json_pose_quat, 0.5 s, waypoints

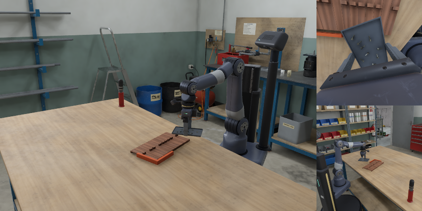R 424 -168 104, 0 1 -100, -97 -22 0, 96. Base. Camera 1689 349 660, -84 -46 -30, -48 88 0
{"arm": {"position": [0.424, -0.168, 0.104], "rotation": [0.003, -0.782, 0.624, 0.005], "gripper": 0.096}, "base": [0.000, 0.000, 0.000]}

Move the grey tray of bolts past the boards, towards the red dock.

{"arm": {"position": [0.331, -0.335, 0.105], "rotation": [0.002, -0.793, 0.609, 0.005], "gripper": 0.086}}
